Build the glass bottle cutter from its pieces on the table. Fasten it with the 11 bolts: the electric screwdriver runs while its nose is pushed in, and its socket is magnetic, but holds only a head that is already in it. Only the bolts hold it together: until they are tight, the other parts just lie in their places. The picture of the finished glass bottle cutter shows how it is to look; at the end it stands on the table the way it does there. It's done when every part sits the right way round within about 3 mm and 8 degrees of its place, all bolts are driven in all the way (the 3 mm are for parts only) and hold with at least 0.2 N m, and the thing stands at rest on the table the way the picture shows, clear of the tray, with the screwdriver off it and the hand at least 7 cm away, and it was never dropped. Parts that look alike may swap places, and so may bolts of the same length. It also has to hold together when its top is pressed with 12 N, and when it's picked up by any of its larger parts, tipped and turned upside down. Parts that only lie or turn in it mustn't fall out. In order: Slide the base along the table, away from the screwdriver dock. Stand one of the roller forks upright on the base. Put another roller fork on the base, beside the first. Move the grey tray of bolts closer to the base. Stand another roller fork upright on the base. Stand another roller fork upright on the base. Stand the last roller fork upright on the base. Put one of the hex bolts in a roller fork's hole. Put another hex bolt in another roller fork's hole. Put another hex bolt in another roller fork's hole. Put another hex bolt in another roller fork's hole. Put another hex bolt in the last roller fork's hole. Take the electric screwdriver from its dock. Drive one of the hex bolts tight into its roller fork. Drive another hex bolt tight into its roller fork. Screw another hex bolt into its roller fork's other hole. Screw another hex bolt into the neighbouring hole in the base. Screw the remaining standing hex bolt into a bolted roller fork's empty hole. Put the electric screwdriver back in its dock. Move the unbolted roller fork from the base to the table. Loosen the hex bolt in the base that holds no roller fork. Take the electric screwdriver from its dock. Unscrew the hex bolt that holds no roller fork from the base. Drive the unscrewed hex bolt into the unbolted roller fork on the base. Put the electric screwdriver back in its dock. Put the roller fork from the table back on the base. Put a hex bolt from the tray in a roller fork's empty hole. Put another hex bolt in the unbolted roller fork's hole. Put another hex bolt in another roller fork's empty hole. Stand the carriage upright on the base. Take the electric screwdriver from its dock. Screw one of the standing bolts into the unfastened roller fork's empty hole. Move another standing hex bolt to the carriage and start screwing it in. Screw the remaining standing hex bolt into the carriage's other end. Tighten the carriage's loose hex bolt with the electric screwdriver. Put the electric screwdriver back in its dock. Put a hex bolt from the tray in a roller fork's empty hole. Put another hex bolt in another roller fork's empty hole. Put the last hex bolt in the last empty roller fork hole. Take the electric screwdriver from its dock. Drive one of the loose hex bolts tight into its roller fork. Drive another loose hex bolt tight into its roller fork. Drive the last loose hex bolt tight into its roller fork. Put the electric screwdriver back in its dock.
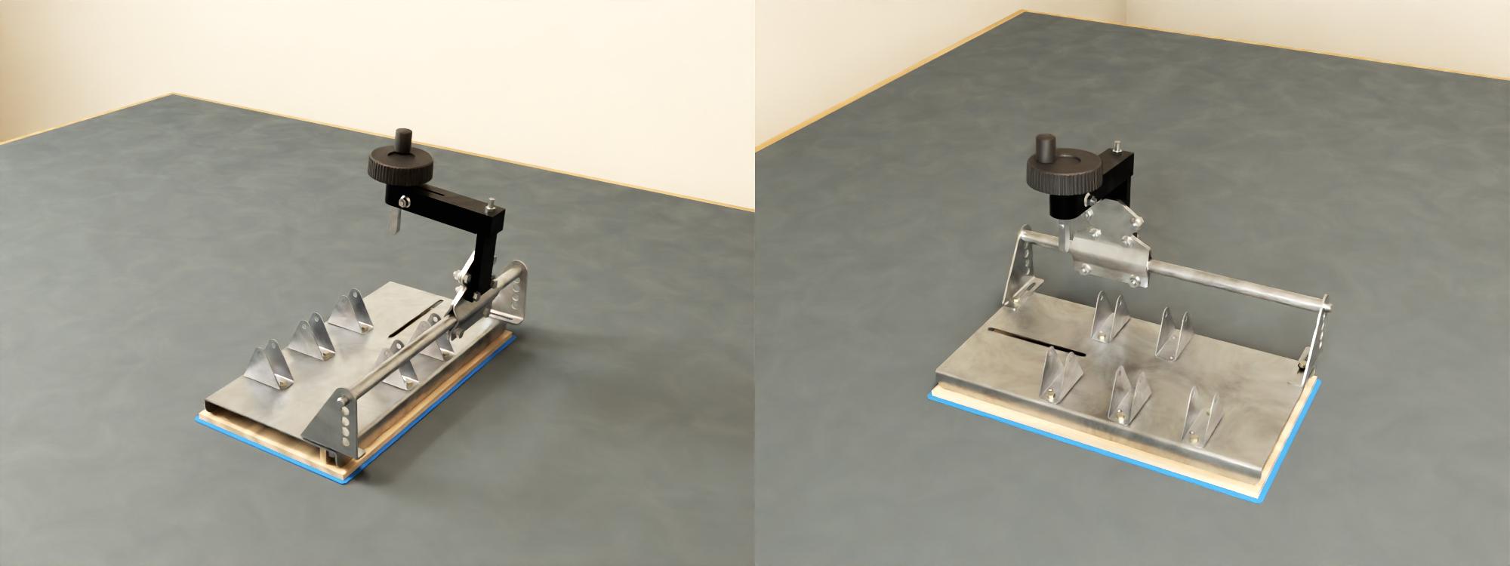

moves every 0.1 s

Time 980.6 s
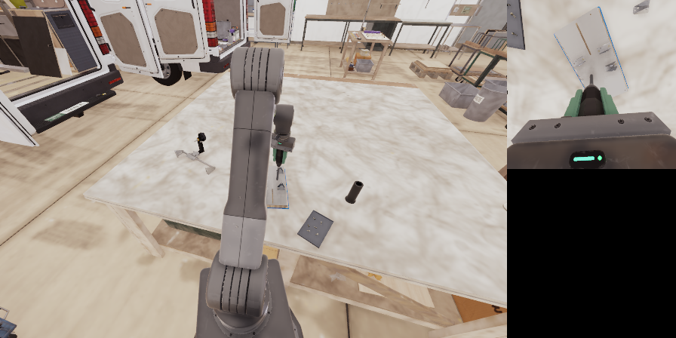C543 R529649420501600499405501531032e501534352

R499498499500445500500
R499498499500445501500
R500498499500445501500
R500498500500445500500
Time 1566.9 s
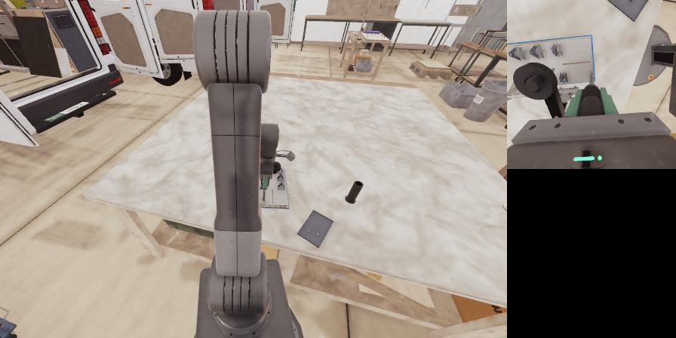C543 R511648385500600500495500400032e493519328

hold
hold
hold
hold
hold
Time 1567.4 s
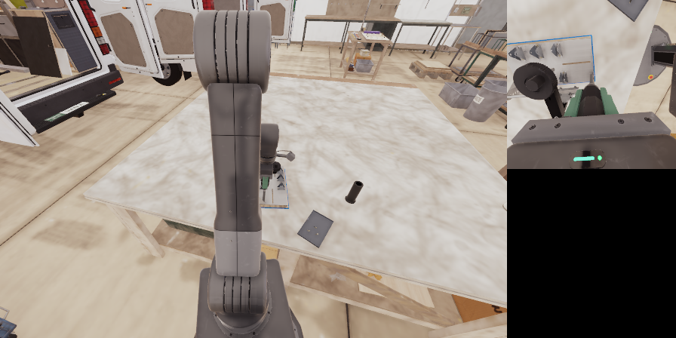C543 R511648385500600500495500400032e493519328

hold
hold
hold
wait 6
R499500500
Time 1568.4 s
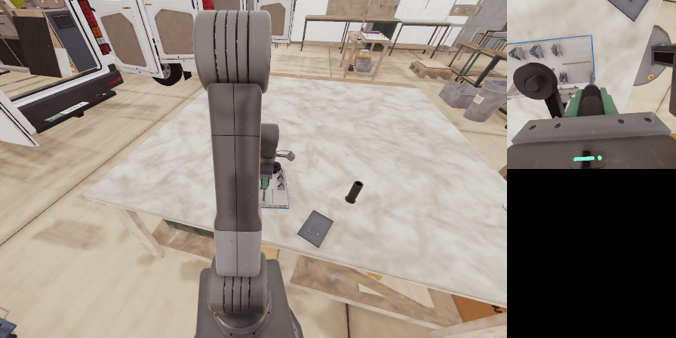C543 R511648385500600500495500400032e493519328

hold
R500499499
R500498499
R500496499
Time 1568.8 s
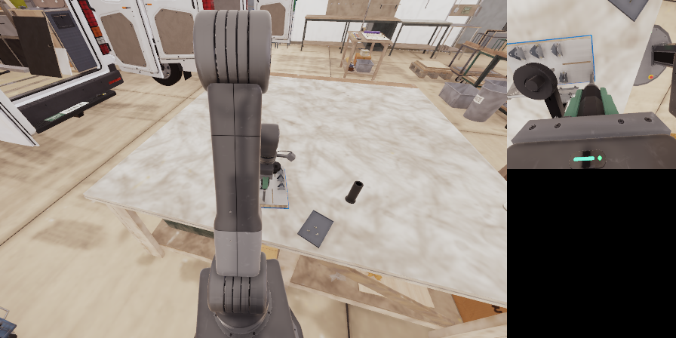C543 R511648385499600500495500400032e493519328

R500494500
R500491500
R500490500
R501491499
